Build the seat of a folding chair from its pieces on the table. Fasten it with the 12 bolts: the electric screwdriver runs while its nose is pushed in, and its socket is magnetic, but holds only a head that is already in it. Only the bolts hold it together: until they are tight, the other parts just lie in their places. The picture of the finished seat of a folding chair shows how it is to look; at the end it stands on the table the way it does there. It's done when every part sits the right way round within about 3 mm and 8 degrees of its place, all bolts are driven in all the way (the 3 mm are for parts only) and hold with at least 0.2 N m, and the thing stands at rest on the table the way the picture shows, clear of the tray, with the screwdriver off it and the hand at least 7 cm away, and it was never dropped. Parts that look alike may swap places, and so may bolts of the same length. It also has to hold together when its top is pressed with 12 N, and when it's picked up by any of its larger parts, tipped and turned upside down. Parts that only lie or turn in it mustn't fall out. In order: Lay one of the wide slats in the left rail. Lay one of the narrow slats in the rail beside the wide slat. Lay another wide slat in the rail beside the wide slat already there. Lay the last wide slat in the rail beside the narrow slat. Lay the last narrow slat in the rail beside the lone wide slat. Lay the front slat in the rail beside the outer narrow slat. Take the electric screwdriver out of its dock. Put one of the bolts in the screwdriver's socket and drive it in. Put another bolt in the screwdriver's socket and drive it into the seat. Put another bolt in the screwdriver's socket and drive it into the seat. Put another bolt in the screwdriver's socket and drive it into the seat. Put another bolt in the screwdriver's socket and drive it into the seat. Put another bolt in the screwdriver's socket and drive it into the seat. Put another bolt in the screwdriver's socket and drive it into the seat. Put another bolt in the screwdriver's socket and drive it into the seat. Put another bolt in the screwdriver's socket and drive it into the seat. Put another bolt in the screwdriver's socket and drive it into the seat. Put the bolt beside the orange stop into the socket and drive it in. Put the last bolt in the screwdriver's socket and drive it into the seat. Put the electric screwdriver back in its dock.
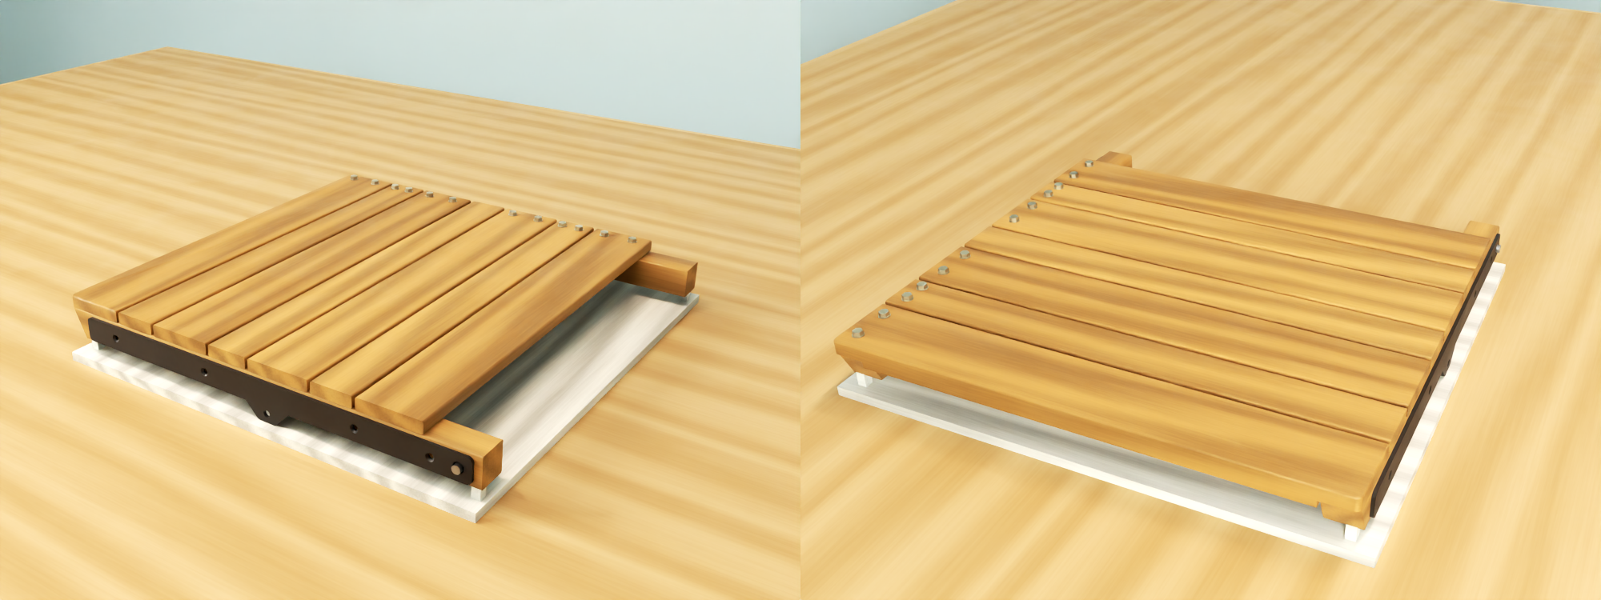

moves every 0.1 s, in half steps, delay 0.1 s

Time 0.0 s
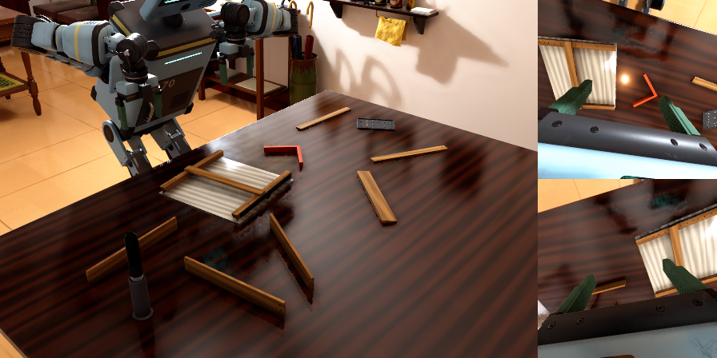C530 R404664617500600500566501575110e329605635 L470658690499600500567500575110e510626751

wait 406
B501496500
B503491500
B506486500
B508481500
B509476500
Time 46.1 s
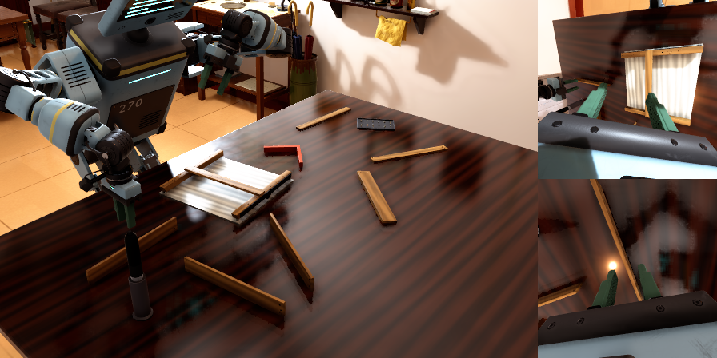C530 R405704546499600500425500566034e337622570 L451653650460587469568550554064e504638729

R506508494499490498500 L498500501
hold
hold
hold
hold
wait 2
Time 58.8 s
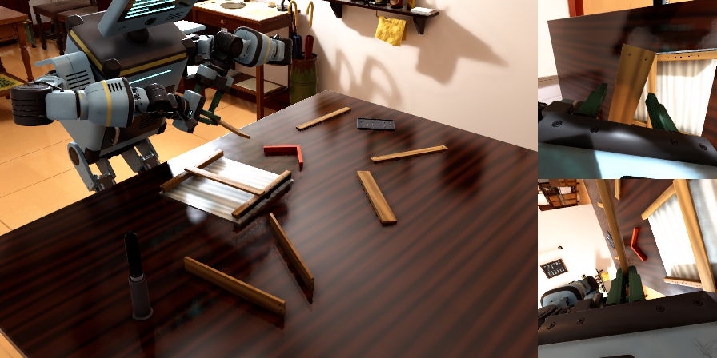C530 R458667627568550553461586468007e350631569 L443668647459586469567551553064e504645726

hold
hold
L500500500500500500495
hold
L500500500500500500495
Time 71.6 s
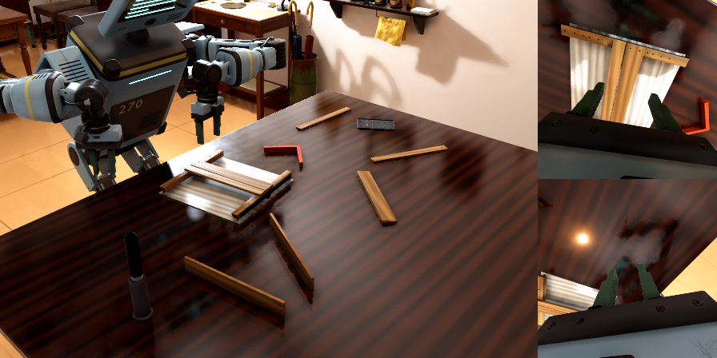C530 R387680570500600499400500493033e310629574 L448689650498600498554503584073e498638709

L499466498503500498500
L500486500
L500496500
hold
hold
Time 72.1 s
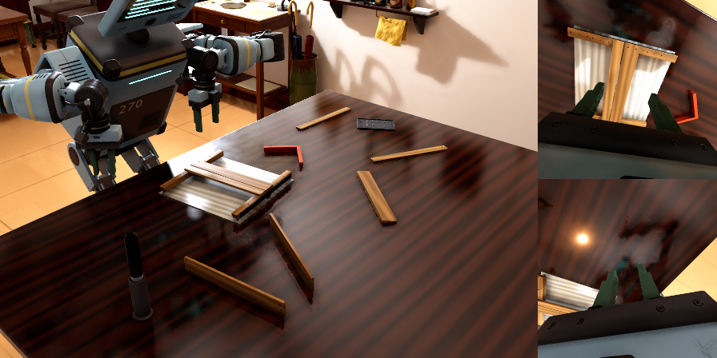C530 R387680570500600499400500493033e310629574 L447683650500600500554501584073e497636708

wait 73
L505500504500498500500e502494506
Re499506498 L510502512500496500503
L522508526500490500500
L533512540501486502495
L541514552500482500500
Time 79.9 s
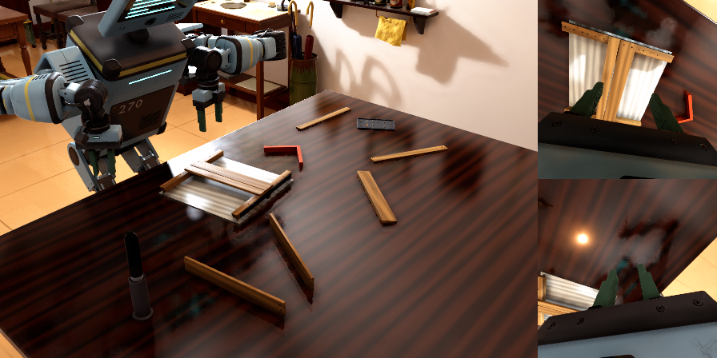C530 R387680570500600499400500493033e310629573 L452684655499600500549501587075e500636715

L545518562500480500495
L550520565502478499496e522510586
Re500500500 L556520568502476499495
L559520569500476500500e514512598
Re500510500 L559522572501476502500
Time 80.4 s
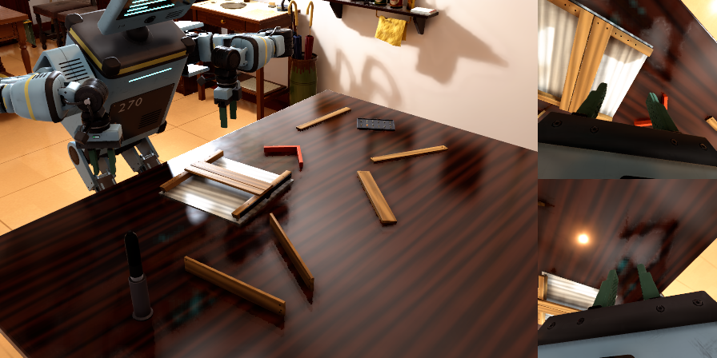C530 R387681570500600499400500493033e310628573 L464689671500600500531500595065e505639733

L559512569500476500500
L561518568500476500495
L558520567502476499500
L555514567502476499500
L554516568502476499500
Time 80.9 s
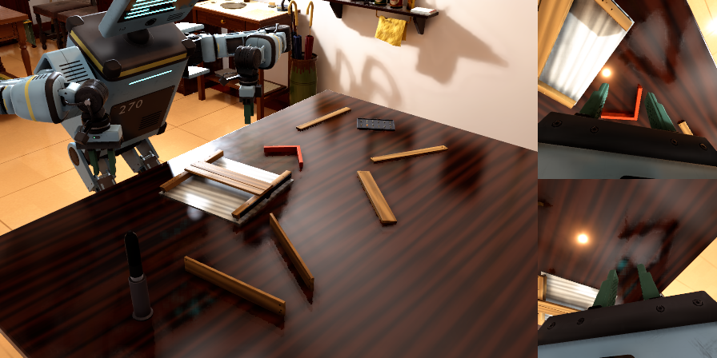C530 R387680570500600499400500493033e310629573 L480694690499600499509501600060e504643761

L556518568500476500496
L554516568500478500500
L552514569500478500500
L553514570502478499500
L557516570502476499496
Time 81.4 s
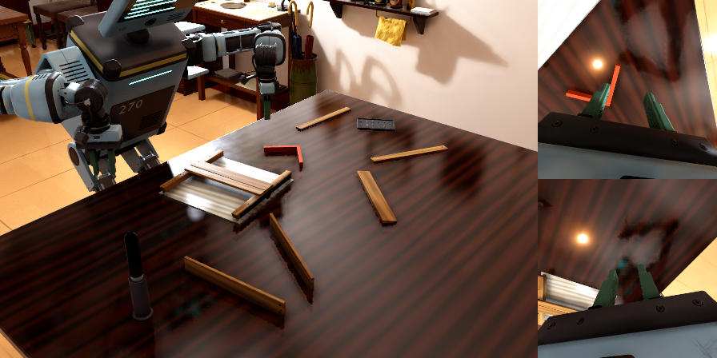C530 R387680570500600499400500493033e310629573 L495698709499600499487501599056e496647784

L559518569500476500500
L558518567500476500500
L558520567502476499500
L559520569502476499500
L556522568500476500500
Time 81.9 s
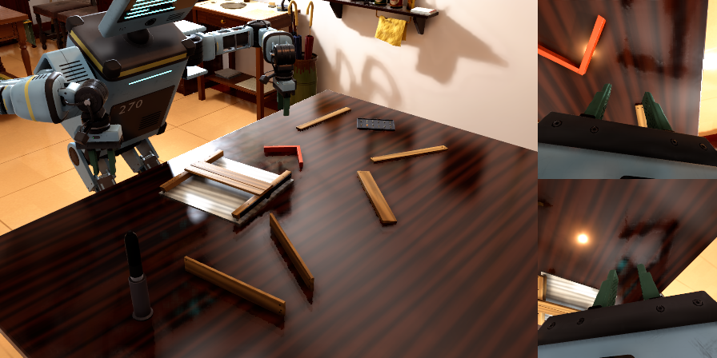C530 R387680570500600499400500493033e310629573 L511703728499600500465500594052e485649799

L555522567500476500503
L556522568500476500500
L556520568501476497495
L554520565501478497500e485506514
L551518560500478500500
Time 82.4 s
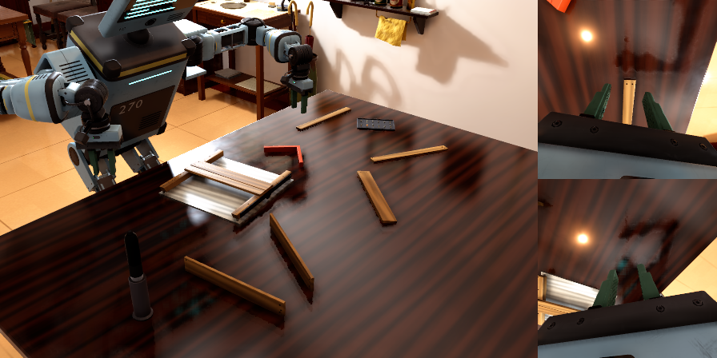C530 R387680570500600499400500493033e310629573 L526709747500600499445500583051e478648806

L545516554500480500500
L541512548502484499500
L527510535502488499500
L516506521
L507502510500496500500
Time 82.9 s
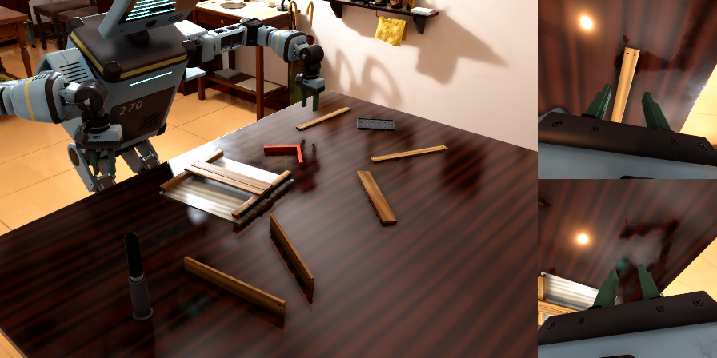C530 R387680570500600499400500493033e310630573 L536713759500600500433500574051e477649807

hold
hold
hold
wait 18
L500502500
L500506500
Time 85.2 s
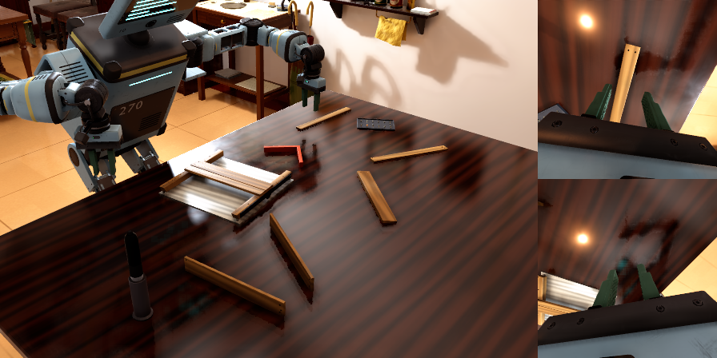C530 R387680570500600499400500493033e310630573 L536713760500600500432500573051e477649807

L500512500
L502528496
L504542495
L505552497
L504552499
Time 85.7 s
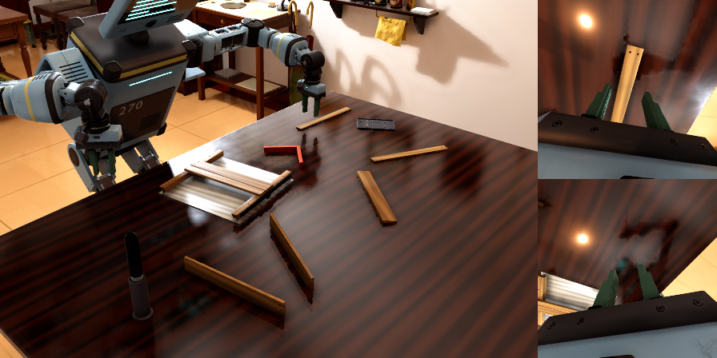C530 R387680570500600499400500493033e310630573 L537720759499600500432500573051e478650806

L503542501
L501528502
L500516500
L500510500
hold
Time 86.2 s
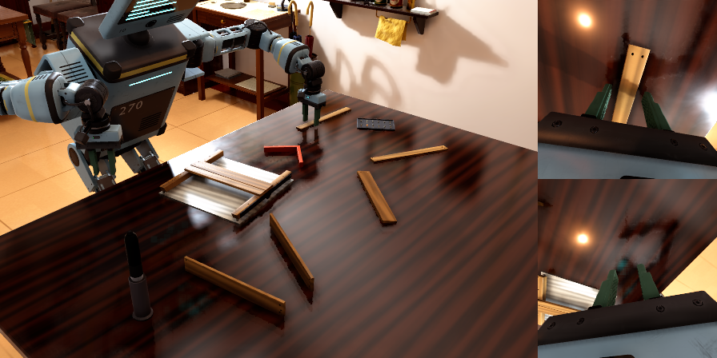C530 R387680570500600499400500493033e310630573 L537729759499600500432500573051e480651805

hold
L500500500500500500495
hold
L500500500500500500495
hold
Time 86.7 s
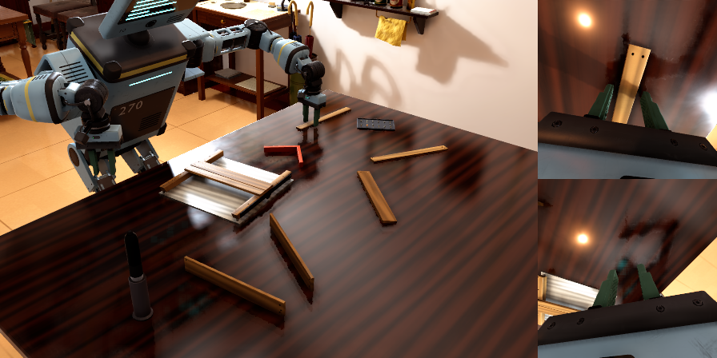C530 R387680570500600499400500493033e310630573 L537729759500600500432500573042e480651804

L500500500500502500495
hold
L500500500500500500495
hold
L500500500500500500495
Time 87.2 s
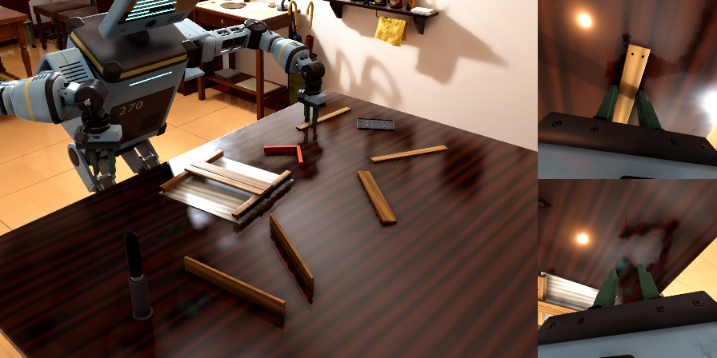C530 R387680570500600499400500493033e310630573 L537729759500600500432500574032e480651804

hold
L500500500500500500495
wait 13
L500500500500500500515
L500500500500500500510
hold
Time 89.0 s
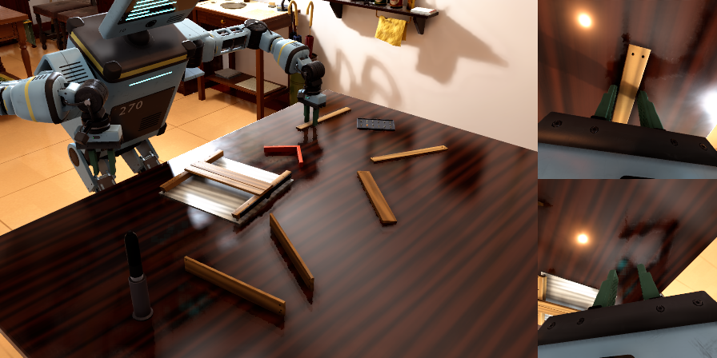C530 R387680570500600499400500493033e310630573 L537729759500600500432500574042e480651804

hold
hold
hold
L500502500500500500495
hold
L500502500500500500495
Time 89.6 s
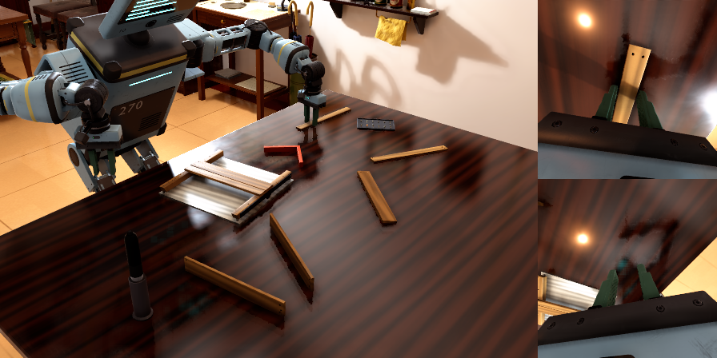C530 R387680570500600499400500493033e310630573 L537729759500600500432500574033e480651804

hold
L500500500500500500495
hold
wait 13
L500496500
L498488501
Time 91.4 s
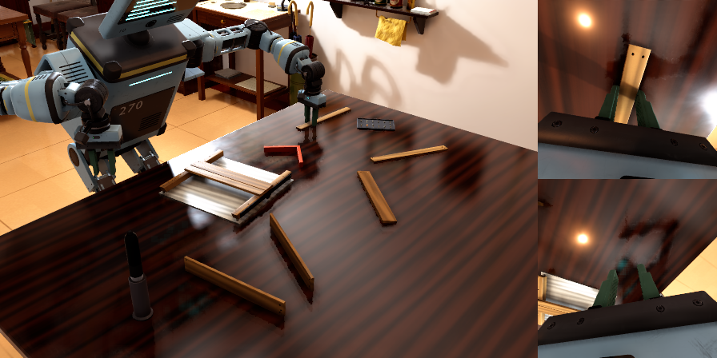C530 R387680570500600499400500493033e310630573 L537729759500600500432500574028e480651804

L498474501
L498462501
L495448496
L488440489500504500500
L478446476498510501500
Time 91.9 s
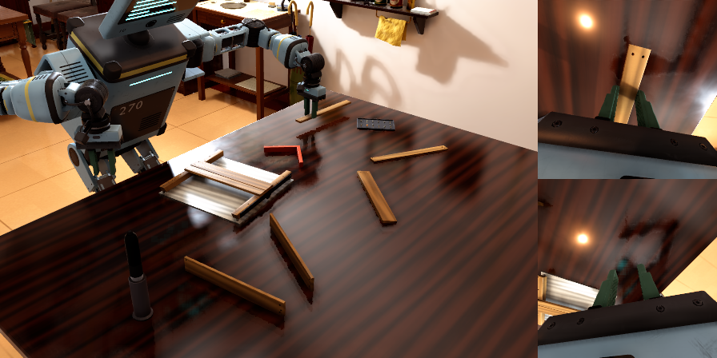C530 R387680570500600499400500493033e310630573 L536718758500600499433500574028e477649807

L470458462498514501500
L458472446498518501500
L445484433497524502500
L439492428497528502500
L440496429497528502500
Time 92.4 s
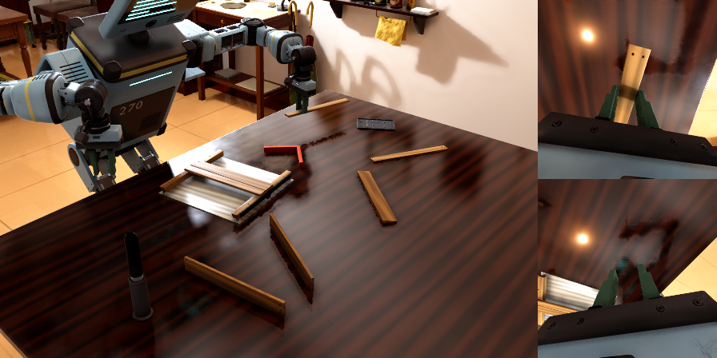C530 R387680570500600499400500493033e310630573 L525711745499600497447502585028e478649806

L440494429497526502500
L439490428495528503500
L438486426496528501500
L438484426496526501500
L436486427496526501500
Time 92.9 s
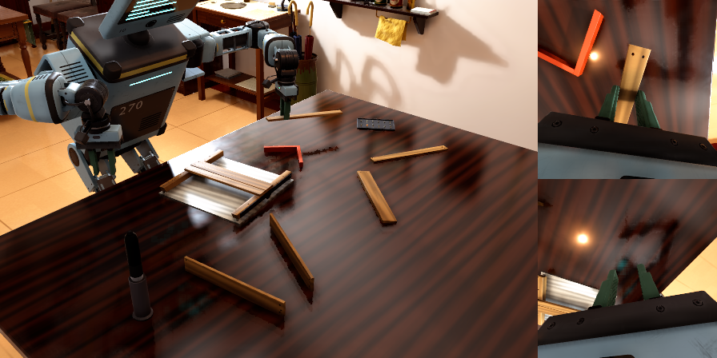C530 R387680570500600499400500493033e310630573 L507708723497600494472505596028e485651799

L436490427496528501500e537504457
L437494429496528501500
L438494431496528501500
L437494429496528501500e539504439
L439492425494528502500
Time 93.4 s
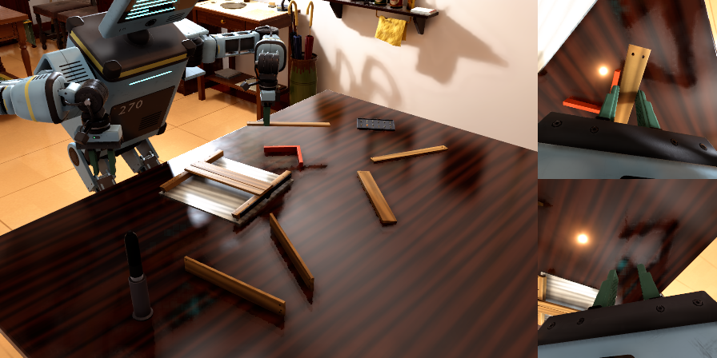C530 R387680570500600499400500493033e310630573 L492706706495600492496508600028e493652789

L441494424494526502500
L440496427496526501500
L439496428494528499500e531502413
L437496429494528499500
L437492429494526499500
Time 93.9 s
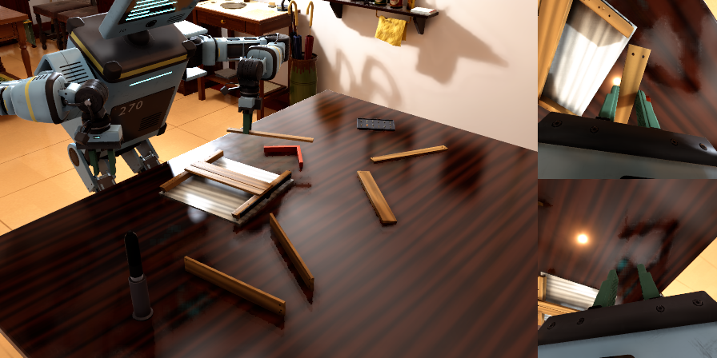C530 R387680570500600499400500493033e310630573 L475705685492599489522512597028e503654767

L441488428493526500500
L441492428493528500500
L439494428494528499500e501498402
L444504436494524499500
L453516447494518499500
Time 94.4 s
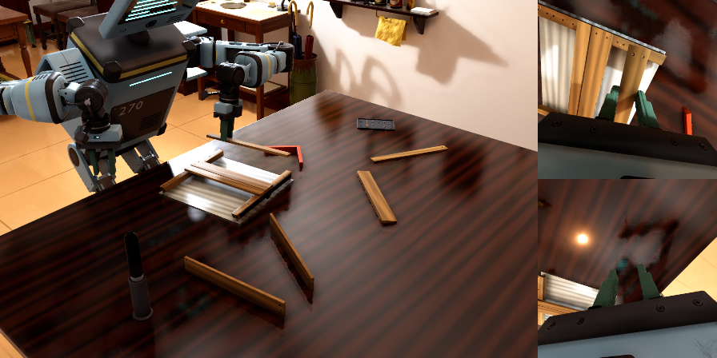C530 R387680570500600499400500493033e310630573 L459702666490599486545517588028e506654740

R500502500 L469534463496514498500
L485546477497508499500
L495548489498504501500
L498542497
L500530500
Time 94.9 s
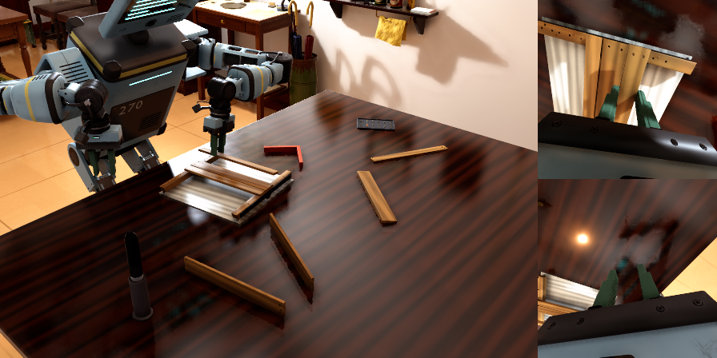C530 R387680570500600499400500493033e310630573 L453713658489598485553518583028e504660728

L500520500
L500510500
L498504501
L500500500499500498500
L500500500
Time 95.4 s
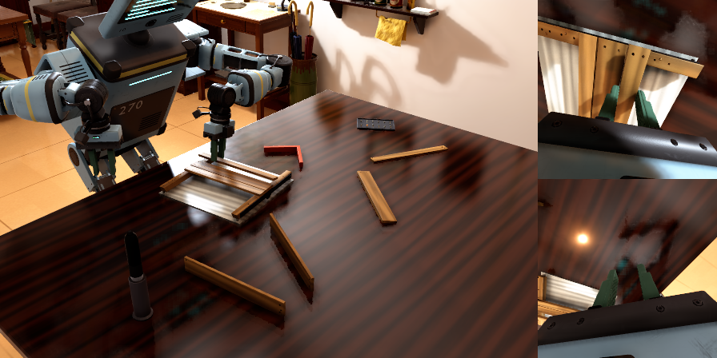C530 R387680570500600499400500493033e310630573 L453717658489598485553518583028e504663729

hold
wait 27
L500502500502500499500
hold
L502502499502500499500
L502502499503500498500
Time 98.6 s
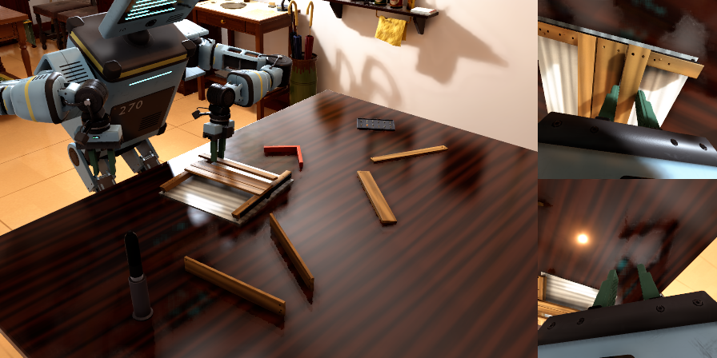C530 R387680570500600499400500493033e310630573 L453717658490598486554517583028e504663728

L502502499
L501502497502500499500
L501504497502500499500
L502504499503500498500
L502504499
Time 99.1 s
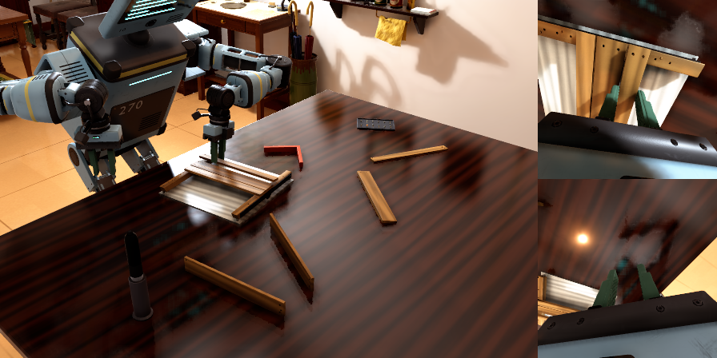C530 R387680570500600499400500493033e310630573 L453718658491599488554515583028e503663726

L500504500
L499506503
L499506503
L498506501
hold
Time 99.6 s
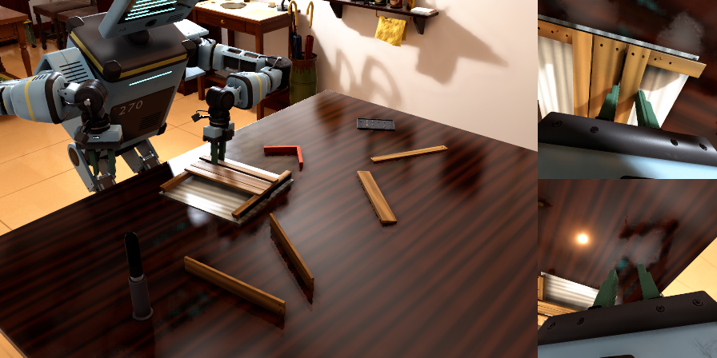C530 R387680570500600499400500493033e310630573 L453719658492599489554514583028e503663726

L500502500
hold
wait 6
L500500500503500501514
L500500500503500501506
hold
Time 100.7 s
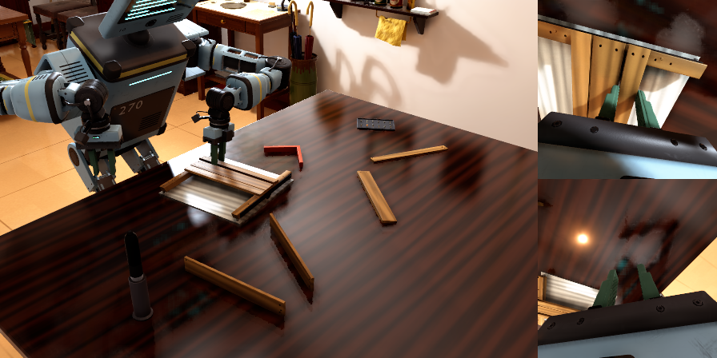C530 R387680570500600499400500493033e310630573 L453720658492599490554513583039e503664725

hold
L500498500
L500496500e503490501
L500490500
L500476500
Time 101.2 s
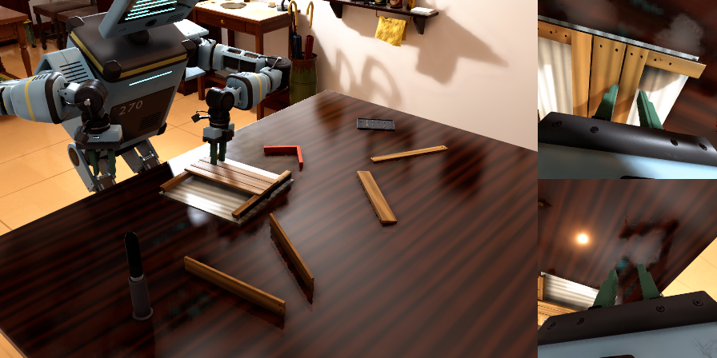C530 R387680570500600499400500493033e310630573 L453719658492599490554513583034e503662725

L497458499501500497507
L496438498504500495500
L495422496507500496513
L499410498508500495500
L503404501508500495509
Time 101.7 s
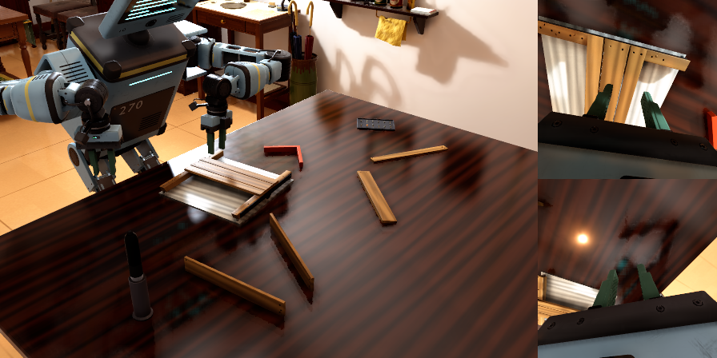C530 R387680570500600499400500493033e310630573 L452706658494600492554509584049e503655722

L501410502508500495500e493438478
Re500502500 L500424500508500495500
L500446500
L501466497503500498500
L500492500
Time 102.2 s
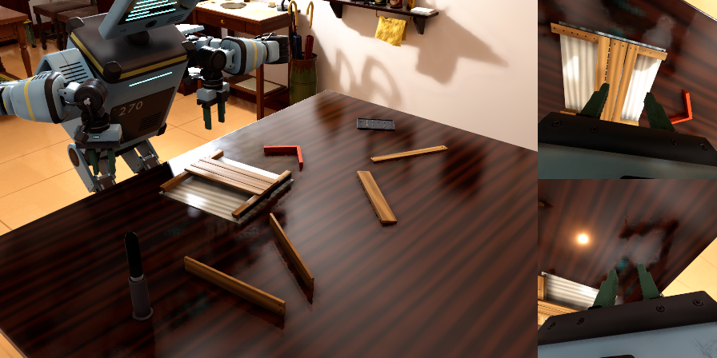C530 R387680570500600499400500493033e310630573 L452684658499600499554501584058e501640717

hold
hold
hold
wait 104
B502498500
B510493500
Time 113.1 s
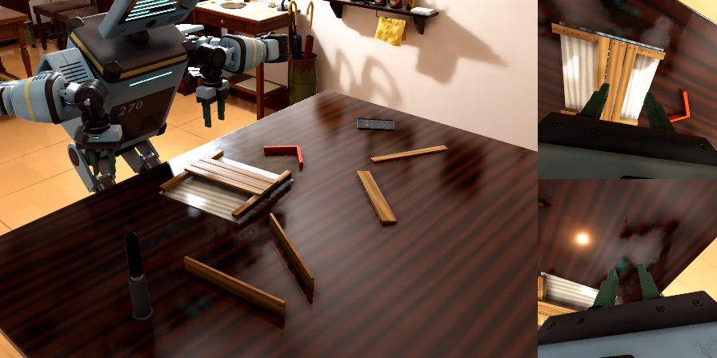C530 R387680570500600499400500493033e310630573 L452683658500600500554500584058e501639716

B522486500
B534478500
B543472500
B547469500
B548469500
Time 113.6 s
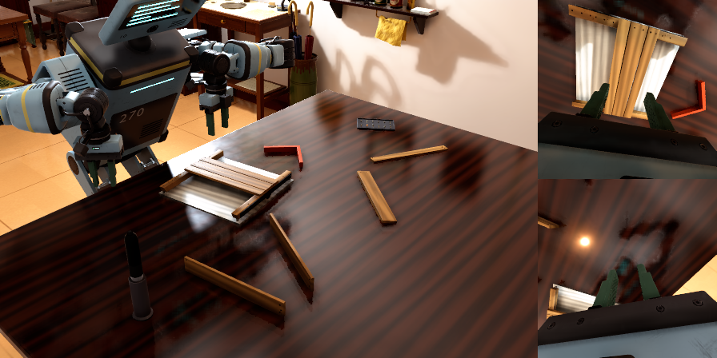C530 R392680551500600499400500493033e315630558 L458683639500600500554500584058e505639701

B545471500
B538475500
B528481500
B516489500
hold
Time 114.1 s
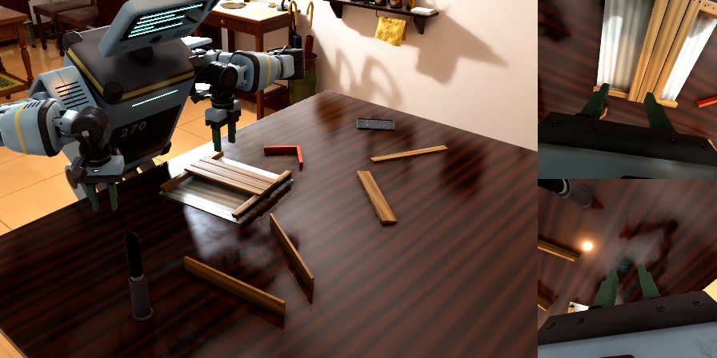C530 R399681527500600499400500493033e322630532 L464683614500600501554500584058e512639675

hold
hold
hold
hold
hold
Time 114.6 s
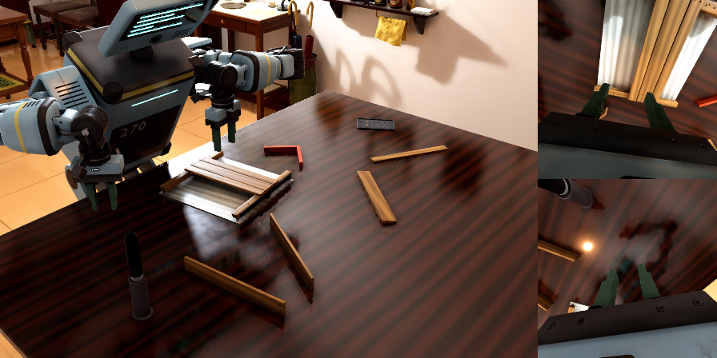C530 R399680527500600499400500493033e322630531 L464683615500600500554500584058e512639674

hold
hold
hold
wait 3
R499500498
R498500497499502498500
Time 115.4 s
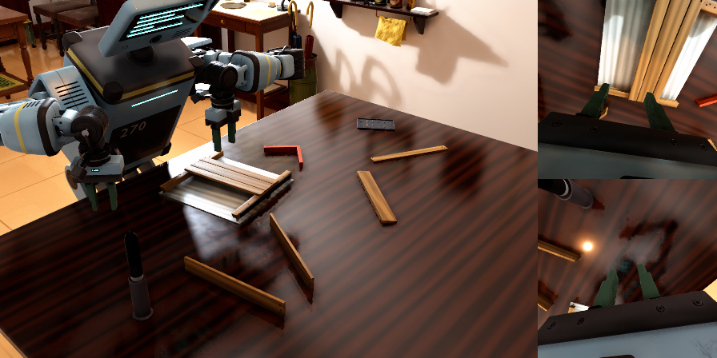C530 R399680527500600499400500493033e322630531 L464683615500600500554500584058e512639674

R496500493499502496500
R493500490499502496500e485500507
R492500488501504494500
R491498487500506493500e479500509
R490500485499506491500
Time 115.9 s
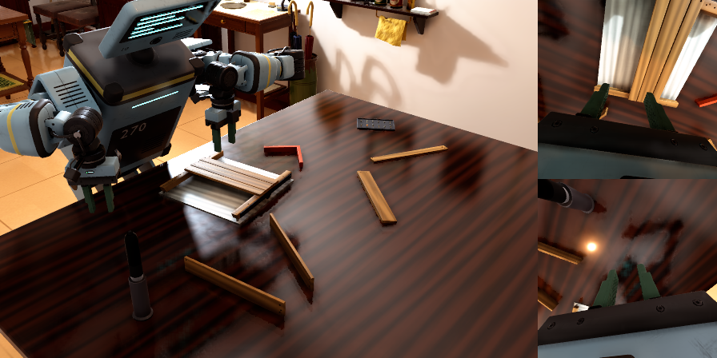C530 R397680524505600499400505497033e318631532 L464683615500600500554500584058e512639674

R487502484500506488500e472504511
R486504483501506487500
R491502482501506487500e471512514
R491508482503506486500e471514514
R494506483501506483500e467520515
